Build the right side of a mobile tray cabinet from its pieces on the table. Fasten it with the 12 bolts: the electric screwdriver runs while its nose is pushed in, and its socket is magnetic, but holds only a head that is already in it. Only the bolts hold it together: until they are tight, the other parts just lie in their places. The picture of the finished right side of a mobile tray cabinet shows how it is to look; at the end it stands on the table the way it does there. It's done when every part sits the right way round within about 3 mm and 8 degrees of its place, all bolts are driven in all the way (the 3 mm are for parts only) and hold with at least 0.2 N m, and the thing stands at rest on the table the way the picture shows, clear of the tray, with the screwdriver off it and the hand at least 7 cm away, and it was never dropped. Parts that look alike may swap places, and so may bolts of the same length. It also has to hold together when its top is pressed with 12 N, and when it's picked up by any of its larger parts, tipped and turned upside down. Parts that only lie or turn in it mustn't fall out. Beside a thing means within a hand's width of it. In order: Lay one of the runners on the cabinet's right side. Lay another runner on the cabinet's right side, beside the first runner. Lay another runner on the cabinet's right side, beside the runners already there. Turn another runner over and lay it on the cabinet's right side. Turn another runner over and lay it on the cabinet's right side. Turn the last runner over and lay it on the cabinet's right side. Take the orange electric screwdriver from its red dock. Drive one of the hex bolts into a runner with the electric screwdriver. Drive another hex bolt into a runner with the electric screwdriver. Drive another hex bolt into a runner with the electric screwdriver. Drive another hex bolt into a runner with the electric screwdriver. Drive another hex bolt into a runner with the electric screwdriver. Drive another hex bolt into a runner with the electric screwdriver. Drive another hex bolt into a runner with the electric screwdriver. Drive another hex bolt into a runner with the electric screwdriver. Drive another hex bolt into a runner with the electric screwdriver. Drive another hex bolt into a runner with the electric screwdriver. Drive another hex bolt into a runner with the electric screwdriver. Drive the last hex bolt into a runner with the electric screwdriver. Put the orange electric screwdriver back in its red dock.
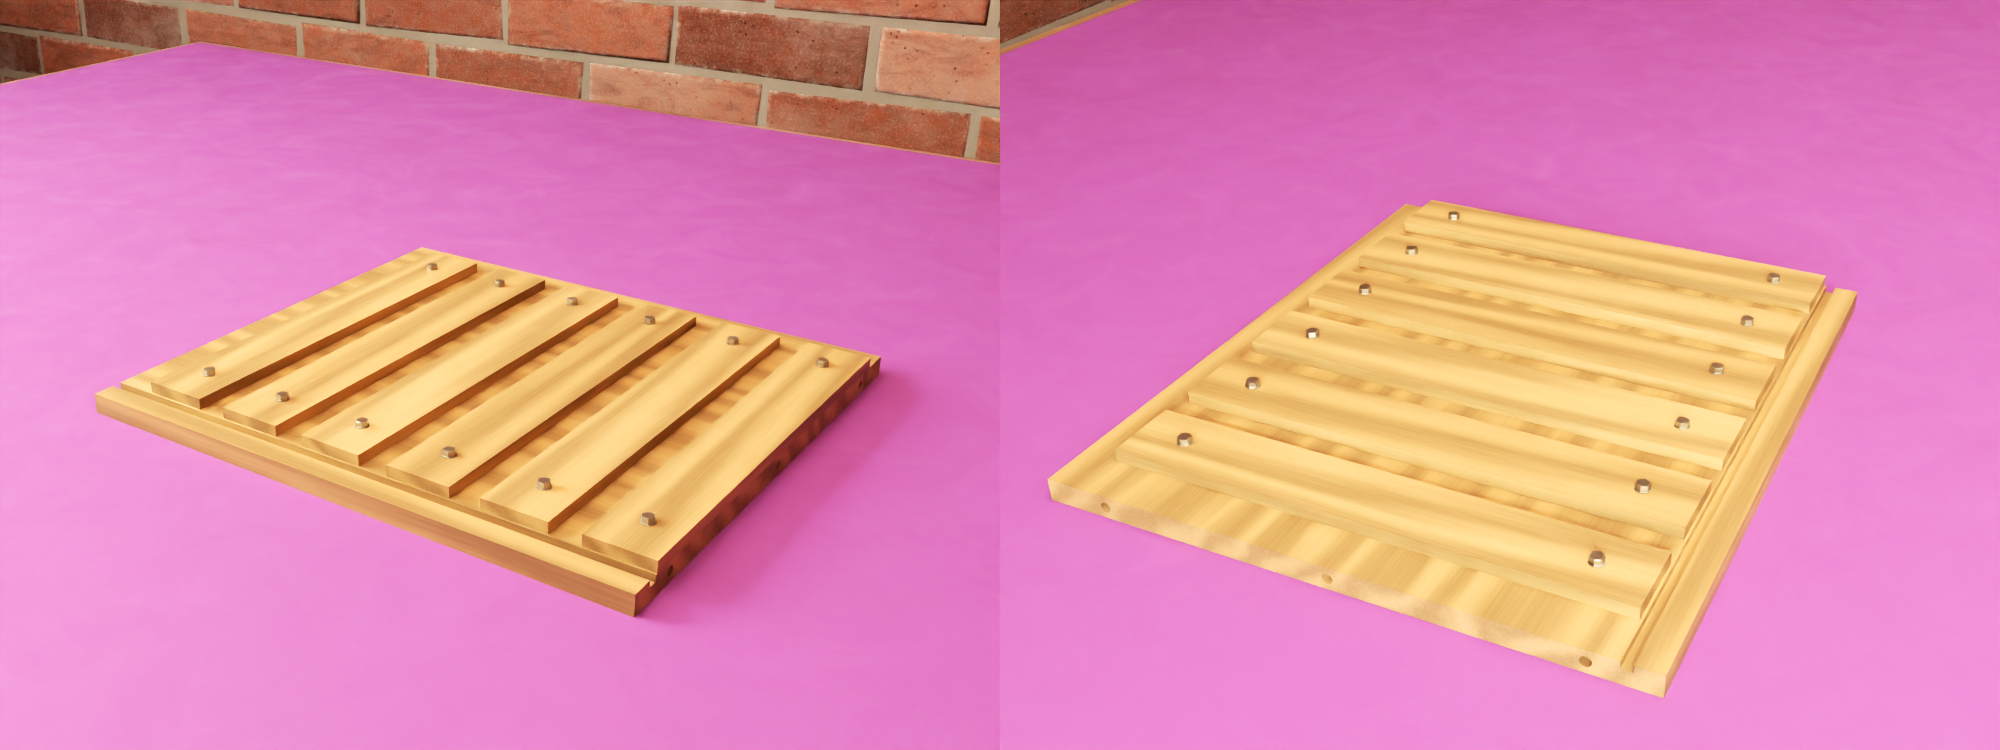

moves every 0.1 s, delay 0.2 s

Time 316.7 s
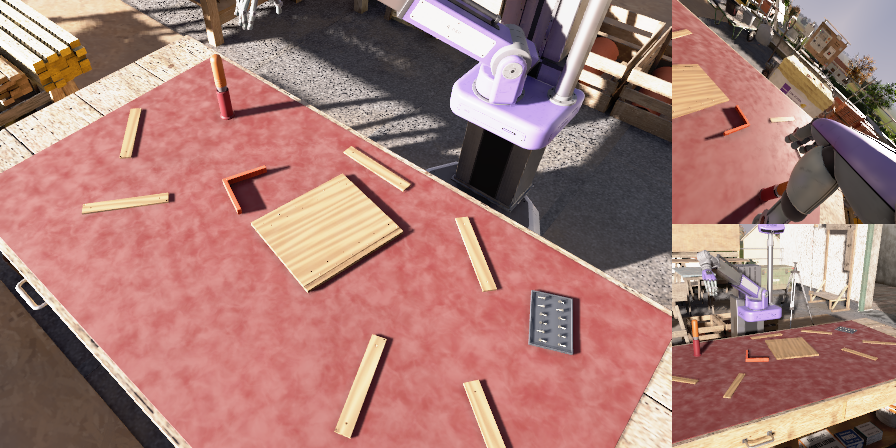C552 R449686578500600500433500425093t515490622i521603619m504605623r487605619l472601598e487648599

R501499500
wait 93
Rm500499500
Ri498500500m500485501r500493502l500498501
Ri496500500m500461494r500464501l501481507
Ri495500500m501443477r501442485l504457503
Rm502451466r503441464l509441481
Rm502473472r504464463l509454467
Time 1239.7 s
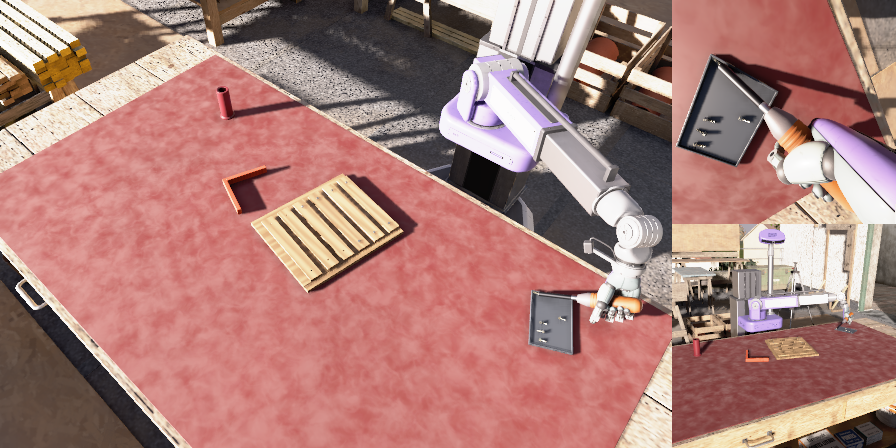C552 R647764385466543416534588532000t536565602i519531574m505529574r492526569l480527569e652720441

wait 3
R499499501
R502499499
R504500498502499498500
R505501499507496495500
R503502502510494493500t499505497
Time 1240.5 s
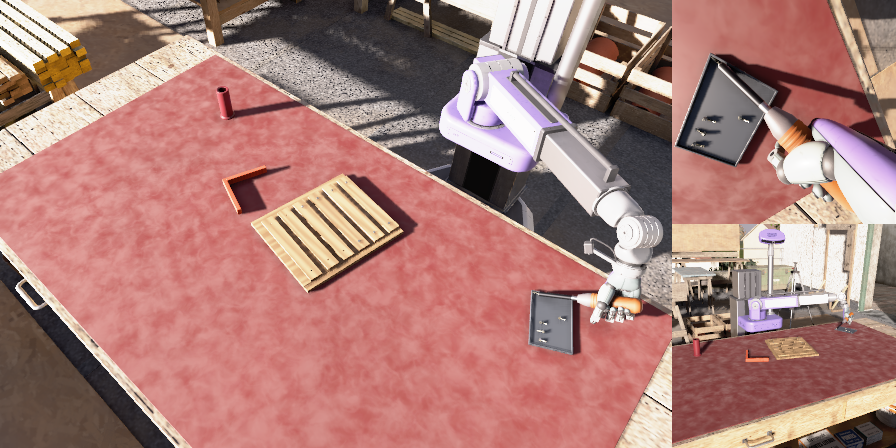C552 R648764385467544416534588533000t536565601i519531574m505529574r492526569l480527569e652720441

R498500504507495494500
R495499504i500499490
R495498503
R497499502502499498500
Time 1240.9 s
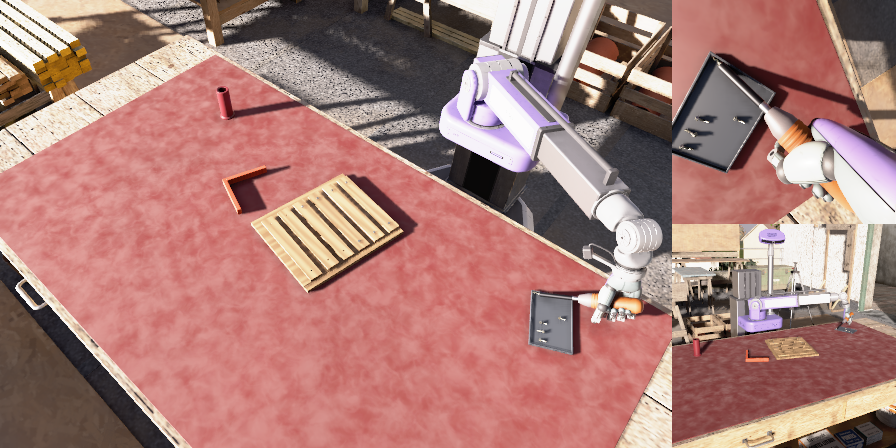C552 R648766385474554420537582543000t537566601i519531574m505529574r492526569l480527569e649718437

R499501503507496496500
R502502503509494494500
R505501501t498505498i501499490
R506501500505497497500
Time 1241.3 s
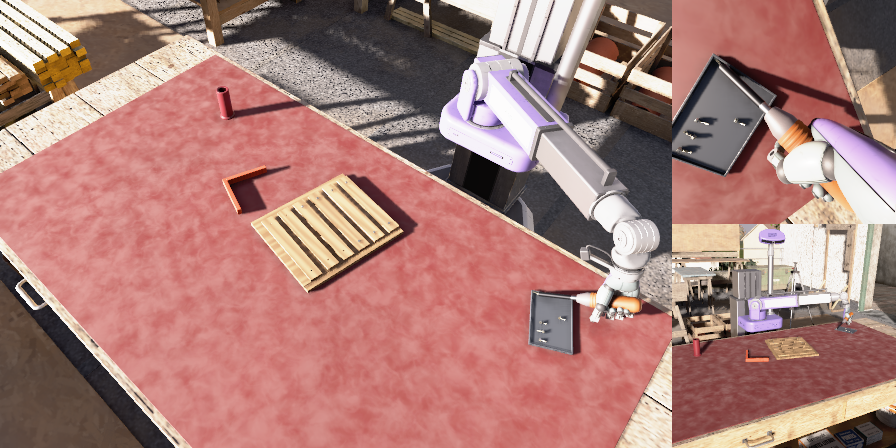C552 R649766386480561423538577551000t537566601i519531574m505529574r492526569l480527568e646717434

R506502501509495495500
R503502503511494493500
R498500505507495495500t497505497
R495499505503498497500
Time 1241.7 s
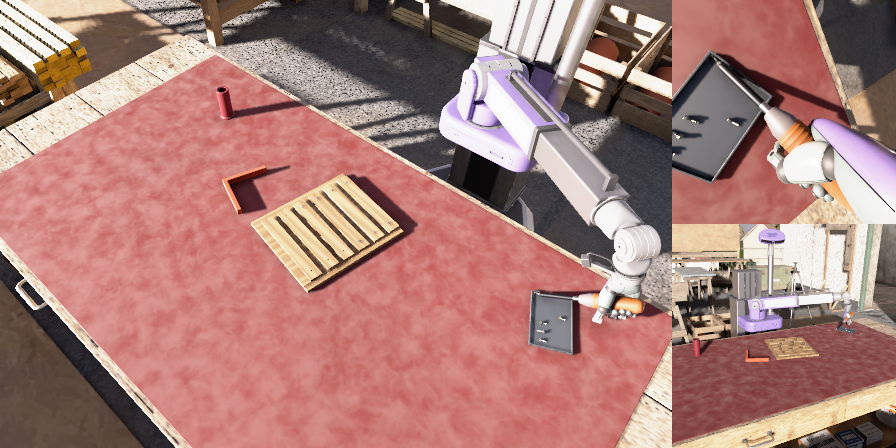C552 R651768386486568428538571559000t537565602i519531574m505529574r492526569l480527568e646717431

R495499504
R497499503502499498500m501500498
R499500504507496496500
R502501503509495494500
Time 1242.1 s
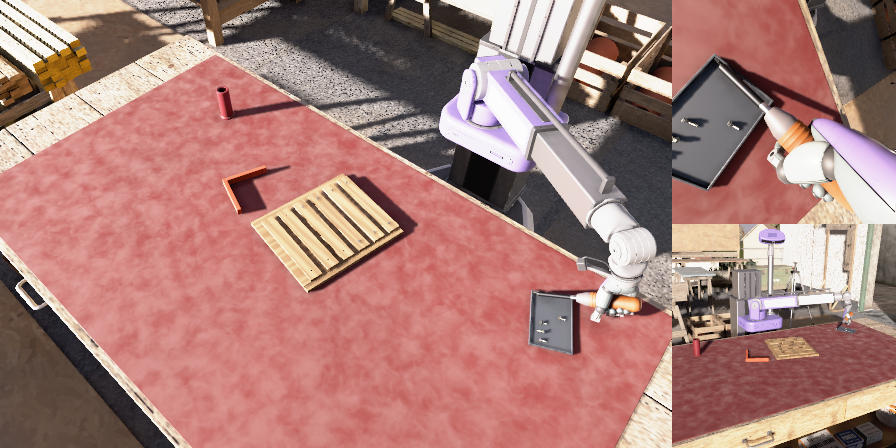C552 R650768388490572431538567564000t536565602i519531574m505529574r492526569l480527568e643716428

R504501501506496495500
R506501499505497496500
R506501501508495495500m500500498
R504502502510493493500
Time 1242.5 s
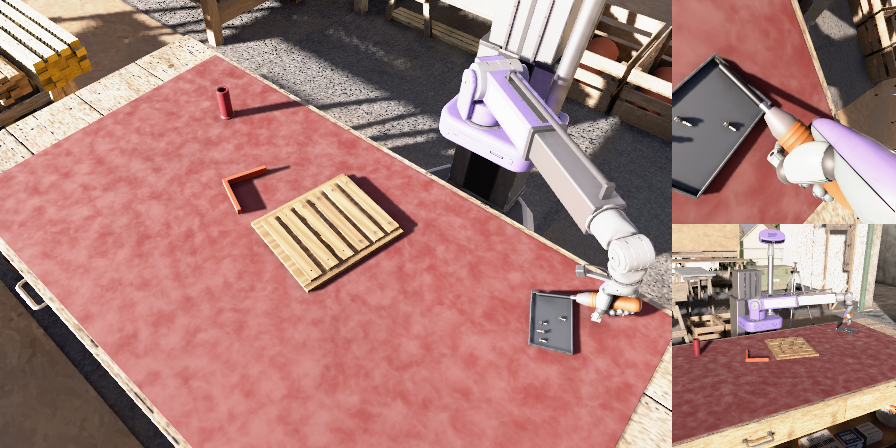C552 R651769388497578438538558572000t536565602i519531574m506529574r492526569l480527569e642716424

R499500504507495495500
R496499504m499500498
R495499503
R497499503502499497500
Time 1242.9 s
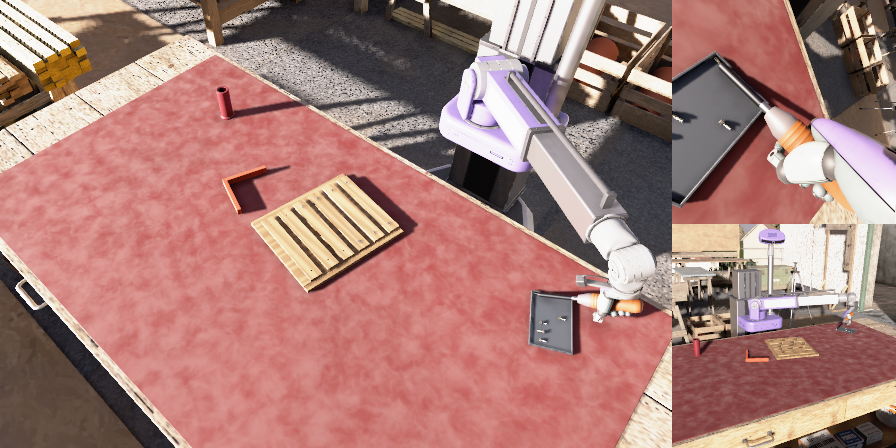C552 R653770390505585447536548580000t536565602i519531573m506529574r492526569l480527568e640716418

R498500504506496495500
R500500504509495494500
R501498503506496495500
R502496501
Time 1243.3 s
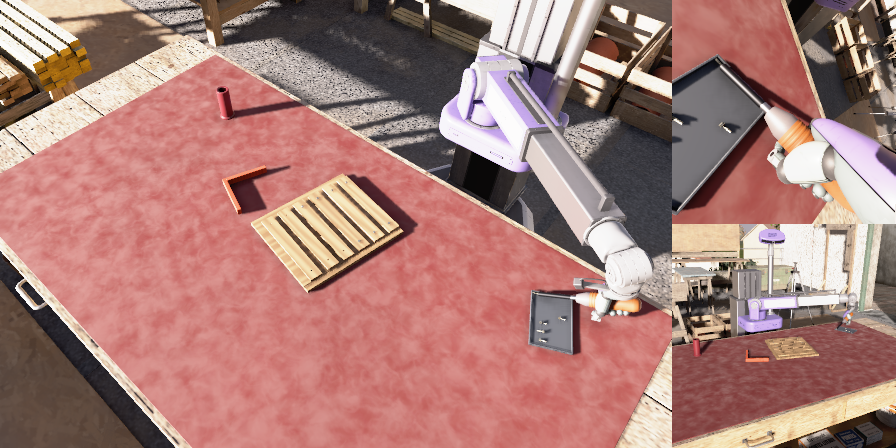C552 R653770391510588454535540585000t536565602i519531574m505529574r492526569l480527568e638717415

R502494500
R502492500
R501491500m501500498
R499490502
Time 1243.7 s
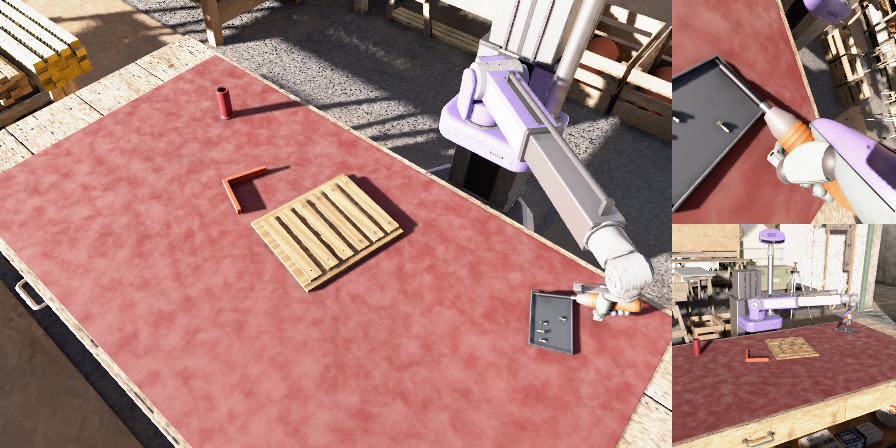C552 R654769391513589456534538586000t536565602i519531574m505529574r492526569l480527568e638716413

R496491506499500499500
R492491512498500497500
R487488518497500495500
R484486520497500494500
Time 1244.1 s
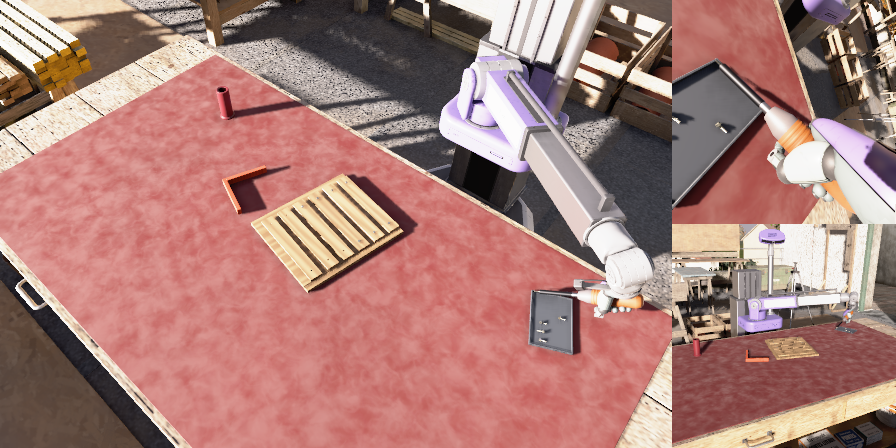C552 R653766393515588454535539586000t536565602i519531574m506529574r492526569l480527568e636714416

R487488517498500495500
R492491512499500497500
hold
Rm500500497
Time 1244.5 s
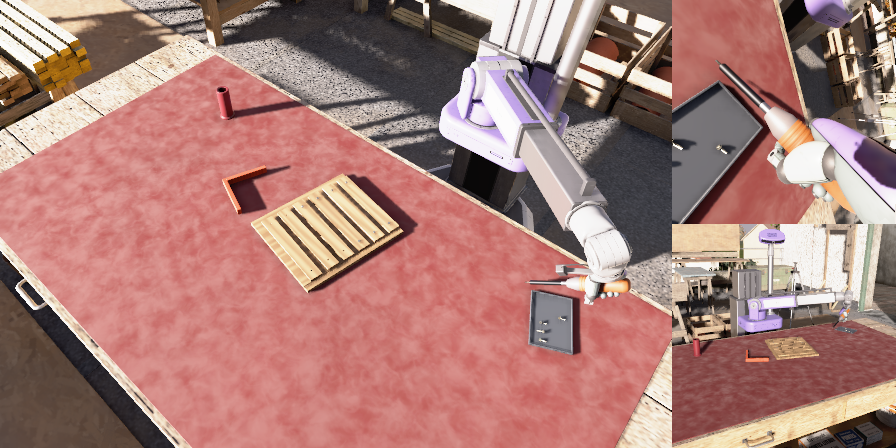C552 R648762399521585451537539584000t536565602i519531574m506529574r492526569l480527568e628711424

hold
Rt498504497
Rm499500498
hold
hold
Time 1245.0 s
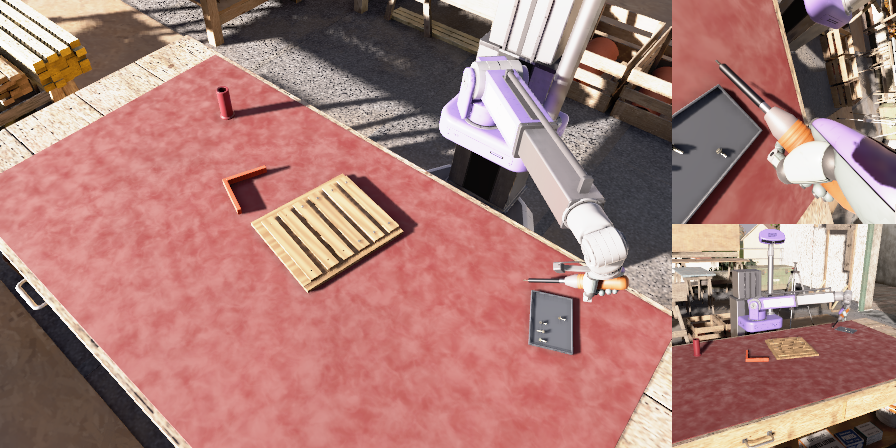C552 R648762399521585451538539584000t536566601i519531574m505529574r492526569l480527568e628711424

hold
hold
Rl503500484
hold
Rm501499498
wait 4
Rm500500498
hold
hold
hold
Rt498503499
hold
hold
hold
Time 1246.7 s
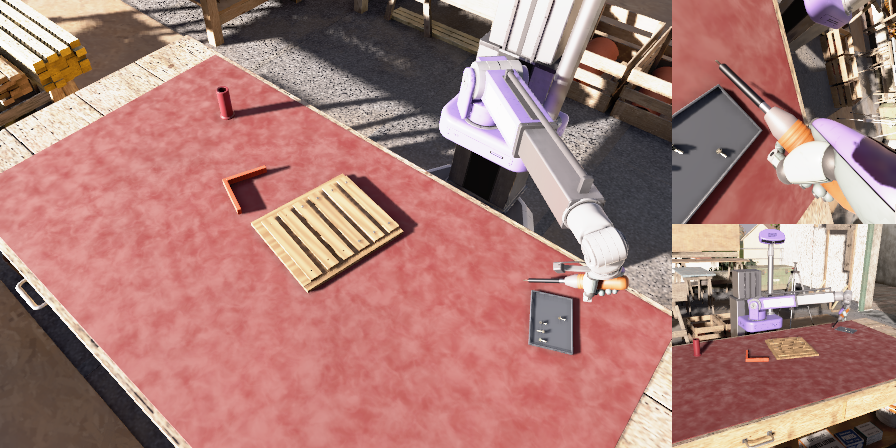C552 R648762399521585451538539584000t536565602i519531574m506529574r492526569l480527568e628711424

hold
hold
Rm500501497l502500484
Rt498504498
hold
Ri501500490l503500484
hold
Rm499500498
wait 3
Ri501499490
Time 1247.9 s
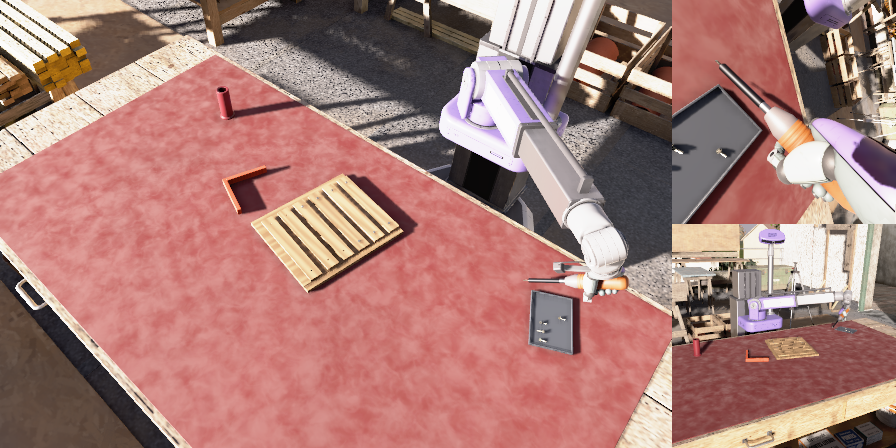C552 R648762399521585451538539584000t536565602i519532574m505529574r492526569l480527568e628711424

Rm501499498
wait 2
Rt498504497
hold
R497495501
R494492500500502500500
R484488500498505500500
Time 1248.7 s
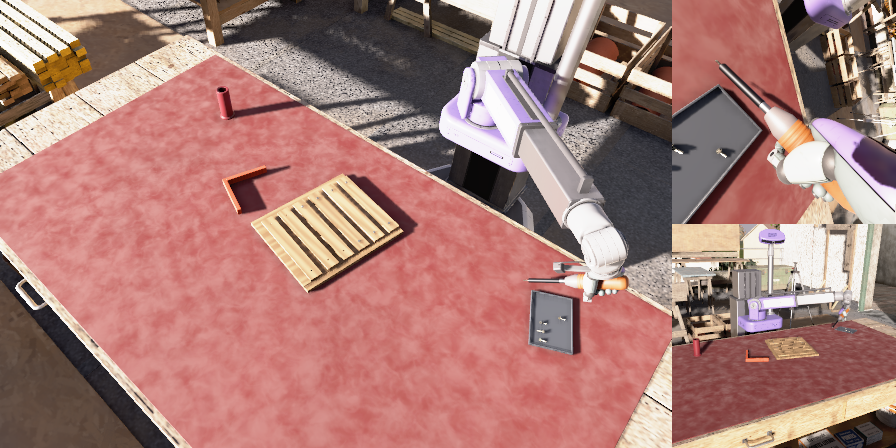C552 R648762399521585451538539584000t536566601i519532574m506529574r492526569l480527569e628711424

R473486500496508500500
R461484500495512500500
R453482501494515500500m500500498
R449482500493517500500t498503499
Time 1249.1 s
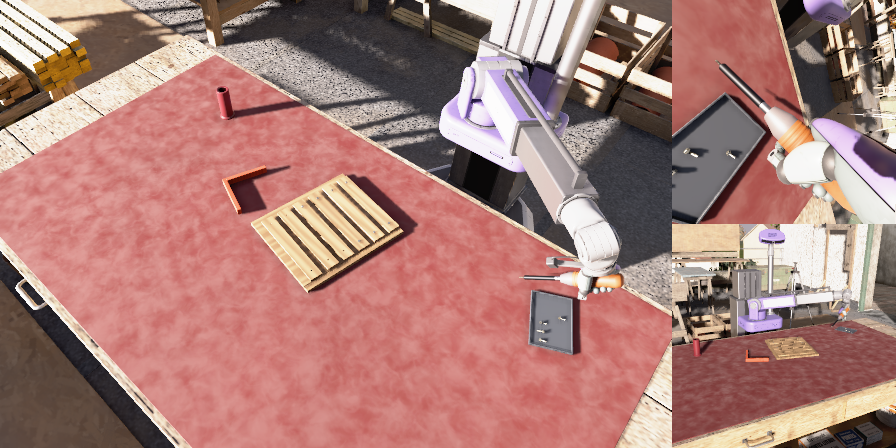C552 R640758398517583447544542580000t536566601i519532574m506529574r492526569l480527568e619707427

R448484500493517500500
R449485501493517500500
R449484503493517500500t498504498
R447485505493517500500
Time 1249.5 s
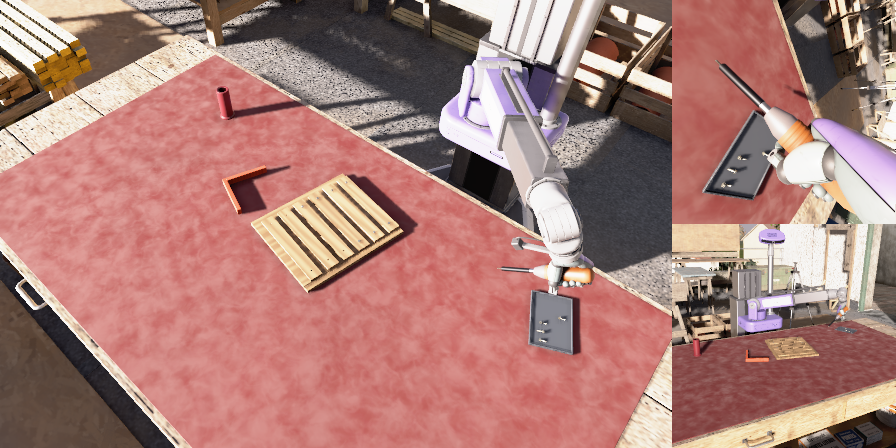C552 R622753397507578438559547566000t536565601i519532574m506529574r492526569l480527568e607704433

R446488506493517500500
R446489508493517500500m499500497l503500484
R446489510493517500500
R447488511493516500500
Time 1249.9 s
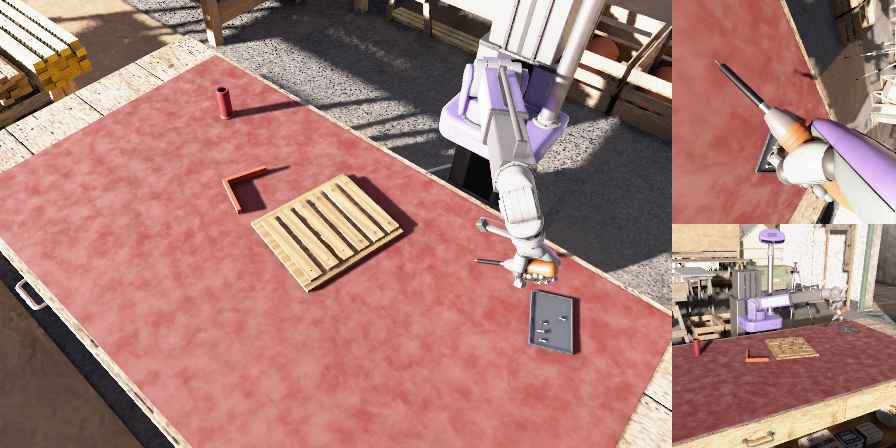C552 R598747398490571430574552543000t536565602i519532574m506529574r492526569l480527568e587701444

R447488512493516500500
R448488513493516500500
R447488515493516500500
R448488516493516501500m501500498
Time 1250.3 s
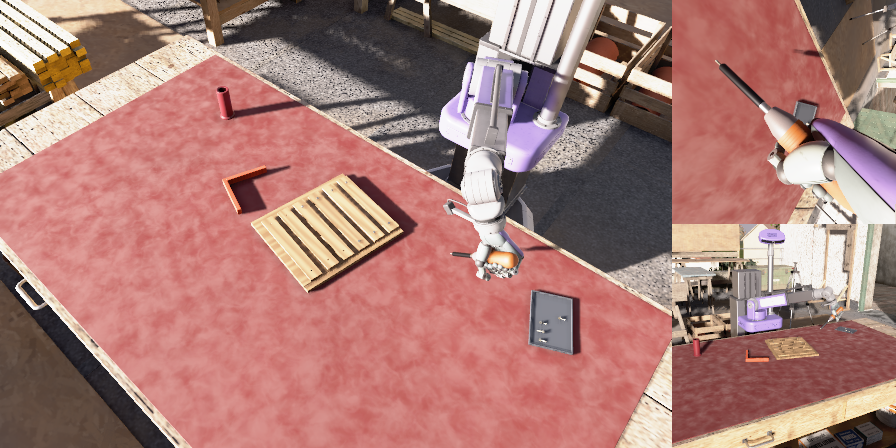C552 R577743401475564427581555521000t536565602i519532574m505529574r492526569l480527568e574700454

R450489515493516501500
R451490514493516500500
R451491515493516500500
R449491517493516500500
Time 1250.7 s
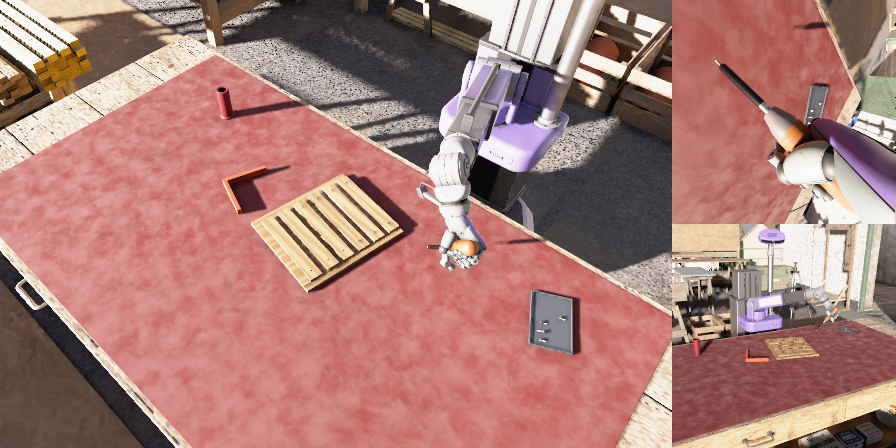C552 R555739406460557428583555497000t536565602i519532574m506529574r492526569l480527568e562700464

R448490517492515501500
R449489519492515501500
R451490522492516500500
R452491525492516500500
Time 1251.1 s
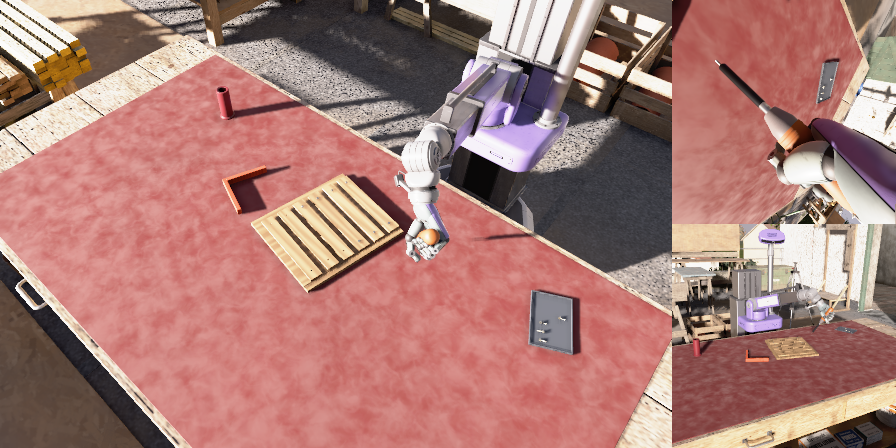C552 R537736411447551432581554477000t536565602i519532574m506529574r492526569l480527568e554700470

R452492526492516501500
R451495527492516501500
R452498526492515501500
R458501524492514501500
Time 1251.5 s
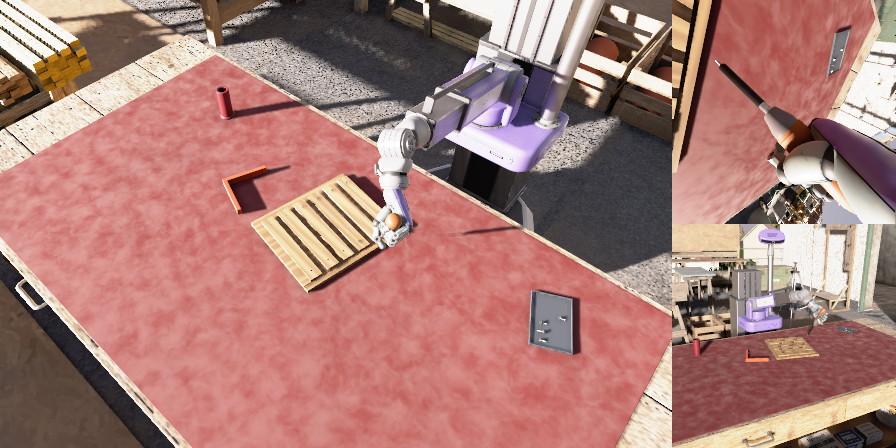C552 R517733420434543439574550455000t536565602i519532574m506529574r492526569l480527568e544701480

R465503521493512501500
R476505516495509500500
R486506511497506500500
R495504506m499501498
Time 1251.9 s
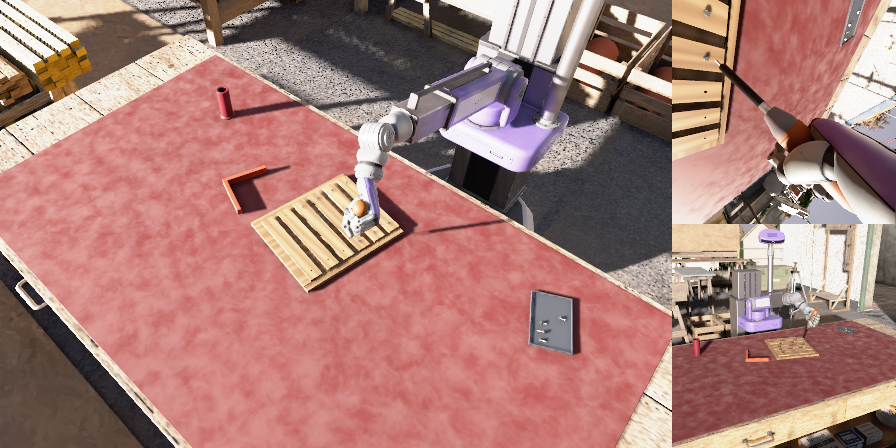C552 R500733429423536448563545437000t536565602i519532574m506529574r492526569l480527568e536706489

hold
hold
Rm500500498
hold
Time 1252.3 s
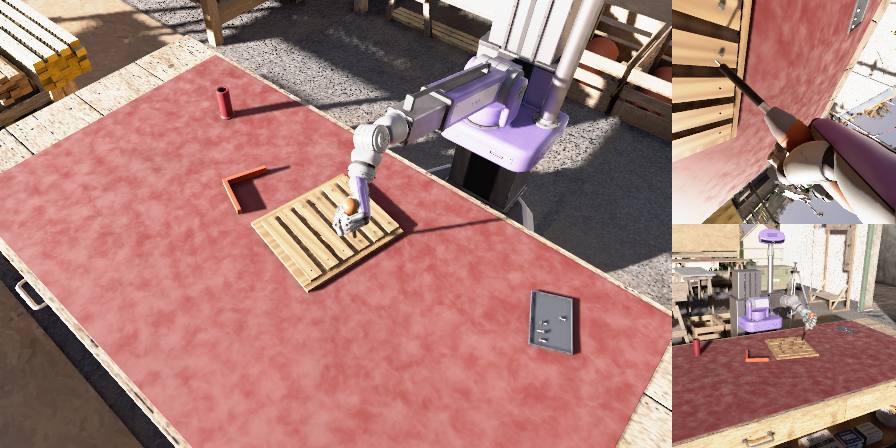C552 R496735432420535451560543432000t536565602i519532574m505529574r492526569l480527568e535709492

Ri501498490
hold
hold
hold
Rm501499498
hold
hold
Ri501499490
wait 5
R499499500m500500498
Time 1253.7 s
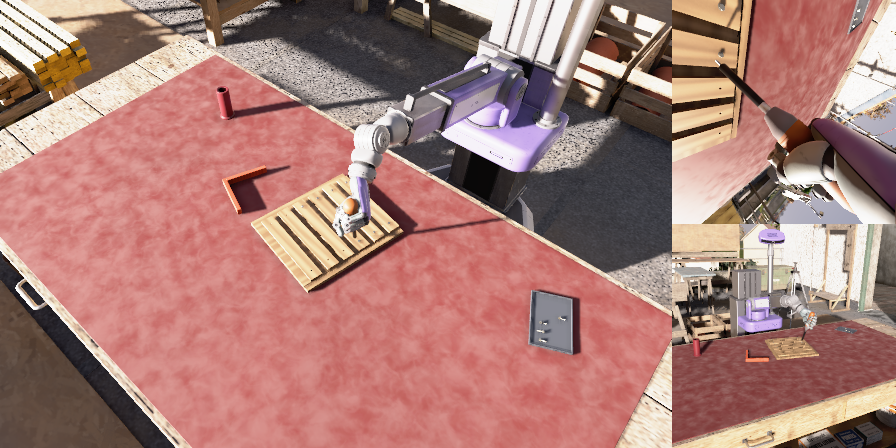C552 R496735432420535451560543432000t536565602i519531573m506529574r492526569l480527568e535709492

R497499499i501500490
R493499496500500499500
R489499492
R486500489
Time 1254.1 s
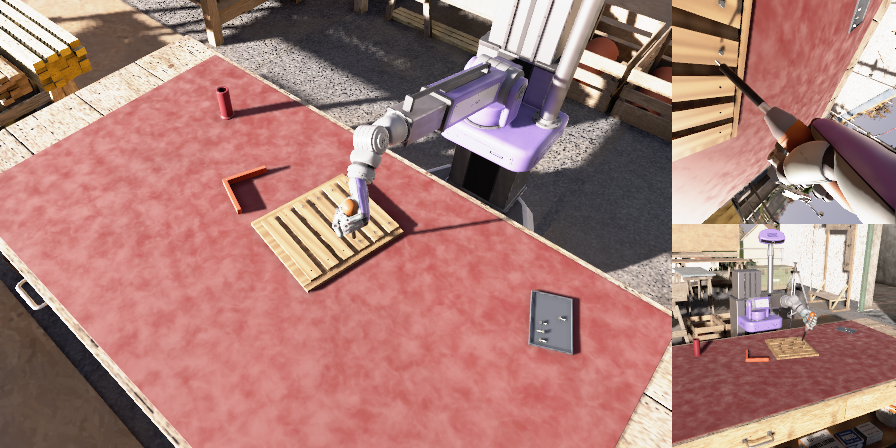C552 R494736431420535451560543432000t536565602i519531573m506529574r492526569l480527568e534709491

R487500489m499500497
R490499492
R494499495t498505498
R496499498l502500485
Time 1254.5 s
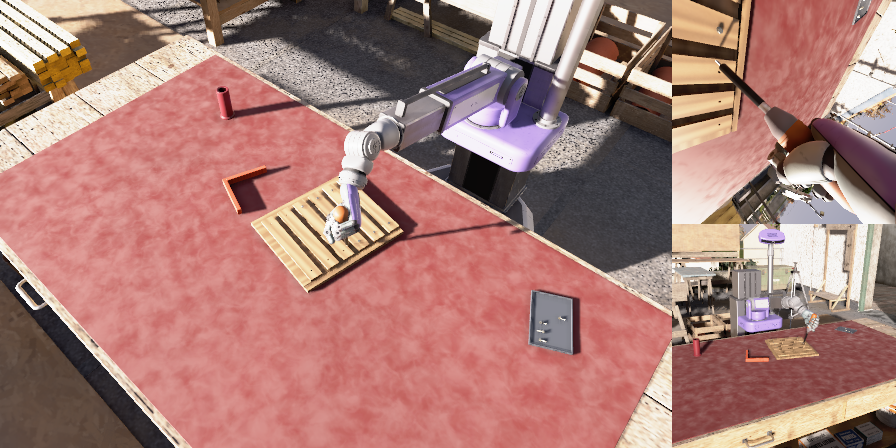C552 R490736426420535451560543432000t536565602i519531573m505529574r492526569l480527568e529709486

R498500499t498505497m500500498
R499501499
R499502499
hold
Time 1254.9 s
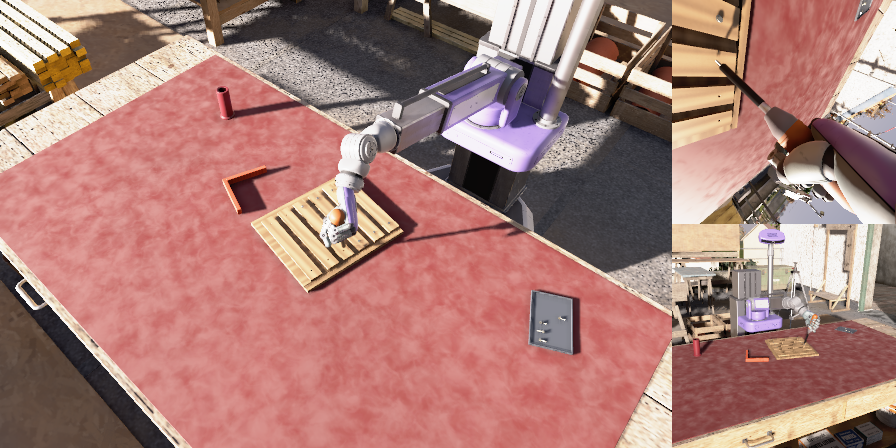C552 R488737425420535451560543432000t536565602i519531573m505529574r492526569l480527568e528710485

R500500500m501500498
hold
R501499501499500500500l503500484
hold
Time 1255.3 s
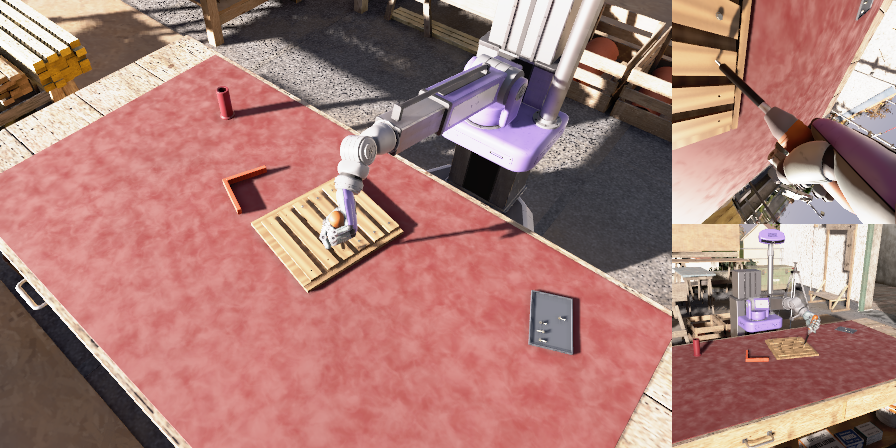C552 R488738425420535451560543432000t536565602i519531573m506529574r492526569l480527568e528710484

hold
R500499501
hold
hold
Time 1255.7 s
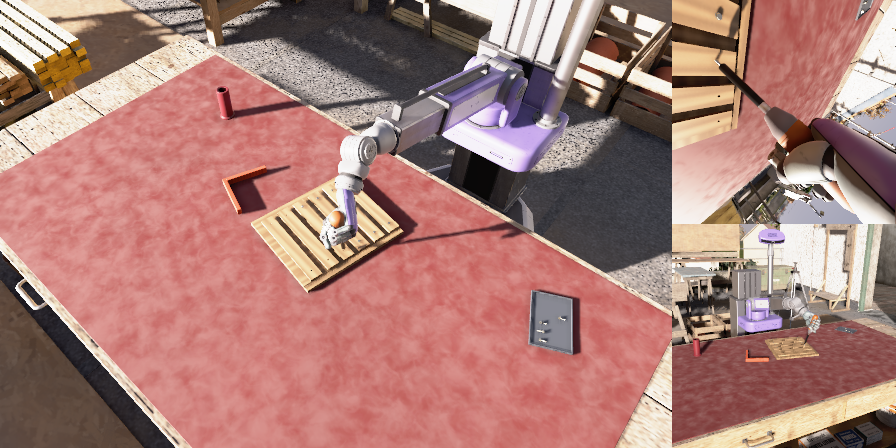C552 R488738425420535451560542432000t536565602i519531573m506529574r492526569l480527568e528710484

Rt498504498
hold
R500499500
R499498500m499500498
R499498500
R499498500
R500499499
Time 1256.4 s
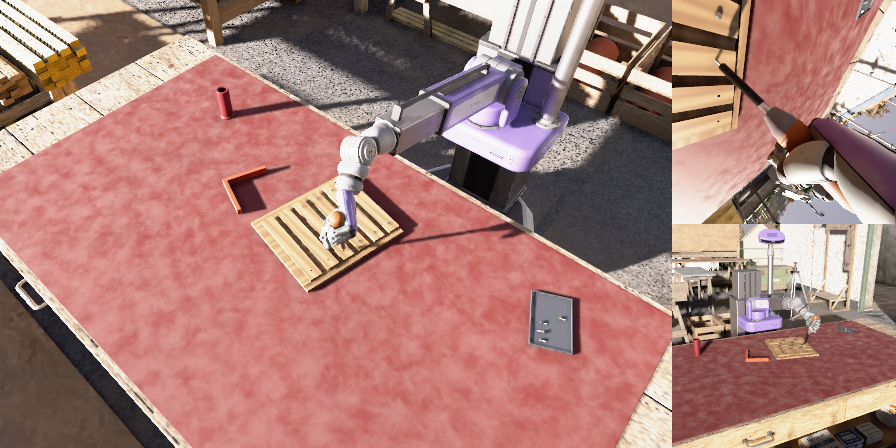C552 R488738424420535451560542432000t536565602i519532573m505529574r492526569l480527568e527710484

R500499499
R500498500
R500497501499500500500m501500498
R501495505496500501500
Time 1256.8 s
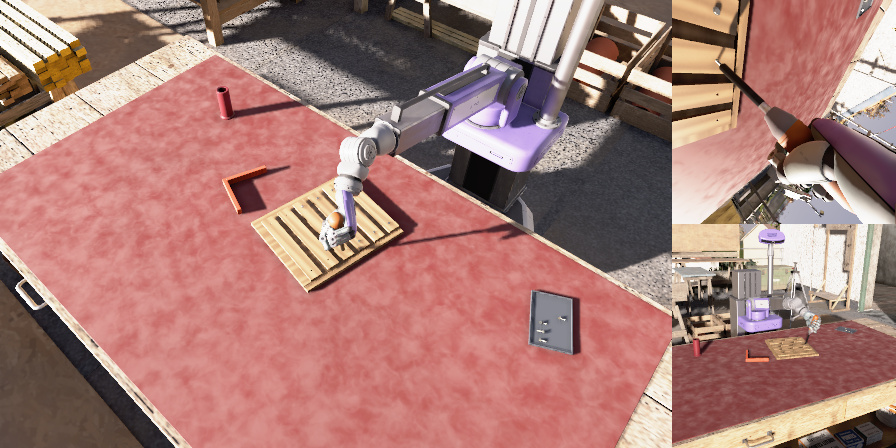C552 R488738424420535451560542432000t536565602i519532573m505529574r492526569l480527568e527710484

R503494510492500502500
R504492516488500503500r499503485
R505491519486500503500
R505492522485500504500
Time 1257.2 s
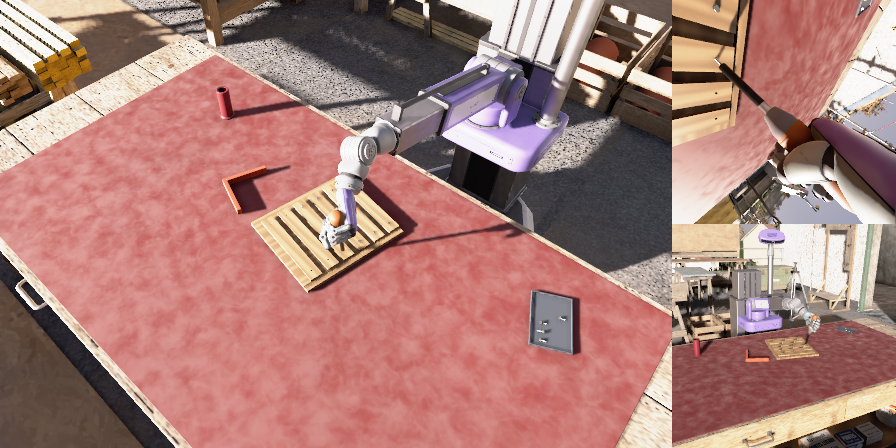C552 R488736426419530449559539429000t536565602i519532573m506529574r492526569l480527568e529713489

R505494520486500504500
R504497516489500503500
R502499511493500502500
R501500506
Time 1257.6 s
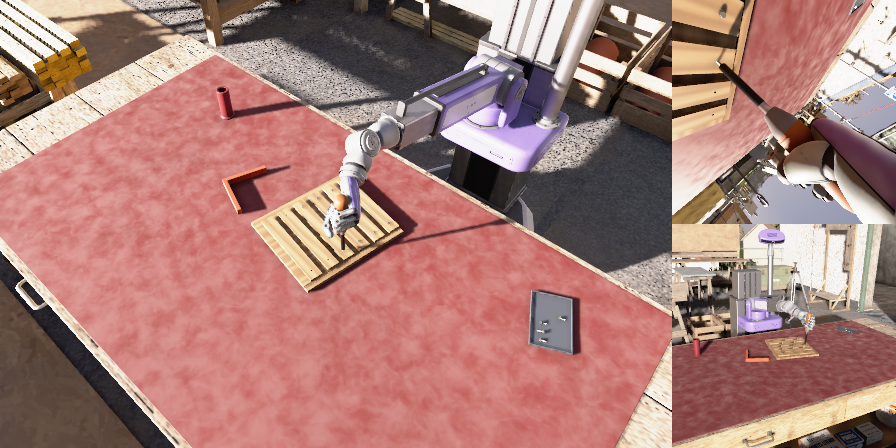C552 R490734433418516445558527423000t536565602i519532573m506529574r491526569l480527568e533719500

R501500503m499499498
R501500501i500499490r500503484
R502500501
hold
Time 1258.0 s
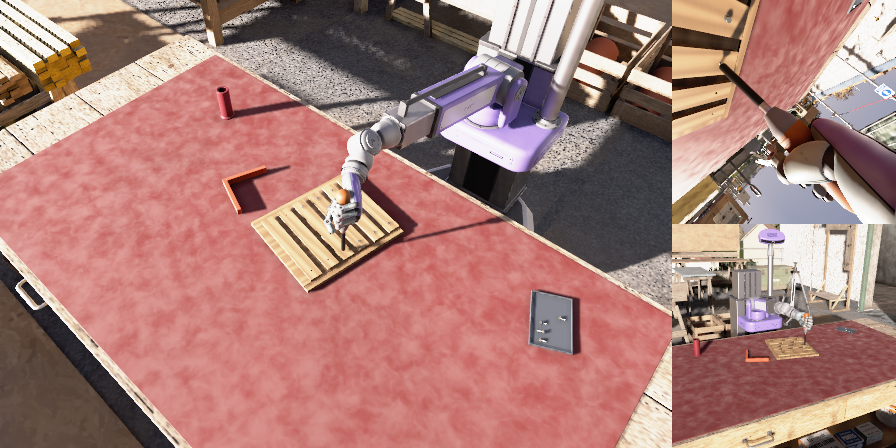C552 R491734435418512444557524422000t536565602i519532573m506529574r491526569l480527568e533721501

R500500501
R498500501
R496499502m501500498
Ri501499490
